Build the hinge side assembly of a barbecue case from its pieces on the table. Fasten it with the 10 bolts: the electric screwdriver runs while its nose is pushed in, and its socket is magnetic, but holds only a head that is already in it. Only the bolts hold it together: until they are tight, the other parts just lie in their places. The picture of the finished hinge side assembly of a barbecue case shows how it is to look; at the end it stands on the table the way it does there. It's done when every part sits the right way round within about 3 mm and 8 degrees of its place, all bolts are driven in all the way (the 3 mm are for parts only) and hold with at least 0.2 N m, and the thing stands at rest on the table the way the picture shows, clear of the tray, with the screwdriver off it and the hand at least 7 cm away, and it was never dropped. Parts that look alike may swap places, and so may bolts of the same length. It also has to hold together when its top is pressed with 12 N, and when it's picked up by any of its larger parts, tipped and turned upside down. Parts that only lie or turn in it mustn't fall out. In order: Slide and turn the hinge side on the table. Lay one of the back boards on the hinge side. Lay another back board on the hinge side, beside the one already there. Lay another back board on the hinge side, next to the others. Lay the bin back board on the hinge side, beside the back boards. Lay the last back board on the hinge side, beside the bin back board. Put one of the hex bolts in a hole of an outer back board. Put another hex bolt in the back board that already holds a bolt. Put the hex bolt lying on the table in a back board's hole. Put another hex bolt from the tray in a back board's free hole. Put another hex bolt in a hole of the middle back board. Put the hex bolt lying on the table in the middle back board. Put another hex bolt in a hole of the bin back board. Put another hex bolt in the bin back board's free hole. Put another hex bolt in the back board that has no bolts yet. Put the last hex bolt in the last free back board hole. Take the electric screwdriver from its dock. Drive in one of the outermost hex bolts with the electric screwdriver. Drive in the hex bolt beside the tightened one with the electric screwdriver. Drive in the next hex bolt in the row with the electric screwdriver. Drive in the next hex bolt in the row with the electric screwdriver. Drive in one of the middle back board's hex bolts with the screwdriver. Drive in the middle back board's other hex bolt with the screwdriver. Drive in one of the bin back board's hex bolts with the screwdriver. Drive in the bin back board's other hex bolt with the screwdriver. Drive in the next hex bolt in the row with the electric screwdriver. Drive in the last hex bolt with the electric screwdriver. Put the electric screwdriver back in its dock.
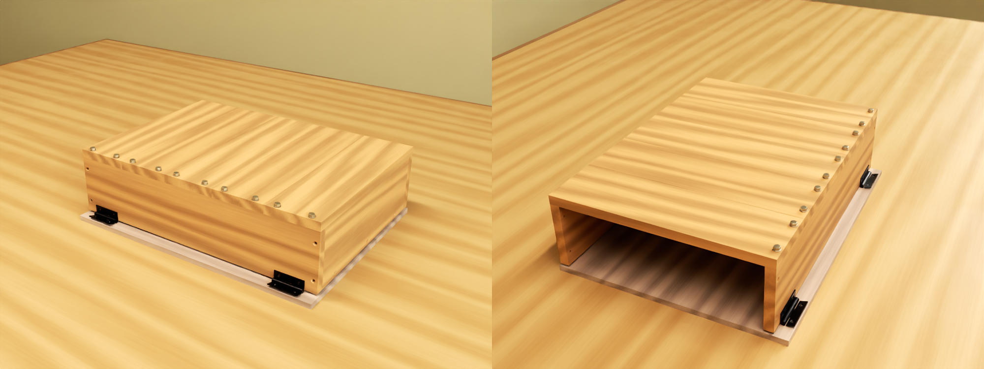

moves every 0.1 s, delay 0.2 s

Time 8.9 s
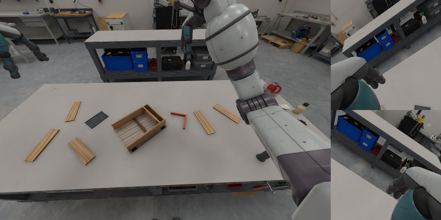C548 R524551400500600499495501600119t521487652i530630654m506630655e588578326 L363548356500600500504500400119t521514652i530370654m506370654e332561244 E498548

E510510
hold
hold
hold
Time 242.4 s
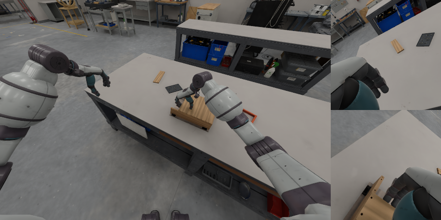C551 R534649386522597494414522545067t521514653i530601654m506601654e605617289 L406600375500600500475500403066t521485653i530399655m506399654e352598261 E500550

R498495501
R496490502
R495482502
R497473502
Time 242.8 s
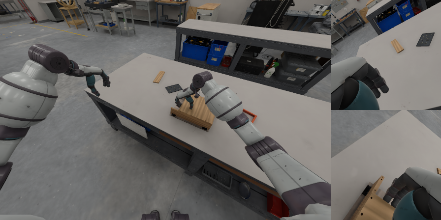C551 R534648386522597494414522545067t521514653i530601654m506601654e604617290 L406600375500600500475500403066t521485653i530399655m506399654e352598260 E500550

R499472502
R500483501
hold
hold
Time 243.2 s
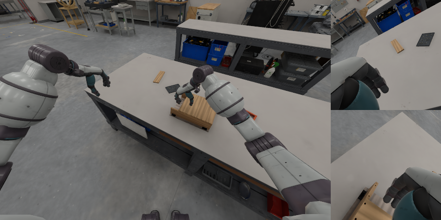C551 R533638387522597494414522545067t521514653i530601654m506601654e604614293 L406600375500600500475500403066t521485653i530399655m506399654e352598261 E500550

hold
hold
hold
hold
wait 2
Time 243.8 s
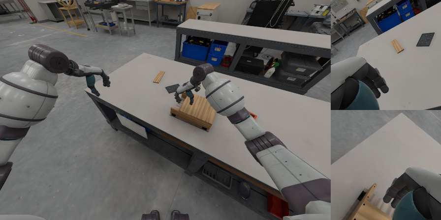C551 R532638387522597494414522545067t521514653i530601654m506601654e604614293 L406600375500600500475500403066t521485653i530399655m506399654e352598261 E500550

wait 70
R500498500
R500494500
R500489500
R500488500
R500490500
R500495500
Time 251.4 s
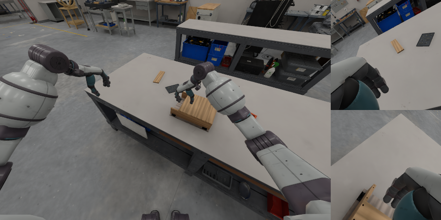C551 R533635387522597494414522545067t521514653i530601654m506601654e604613294 L406600375500600500475500403066t521485653i530399655m506399654e352598261 E500550

R500498500
hold
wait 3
B502502500
B505505500
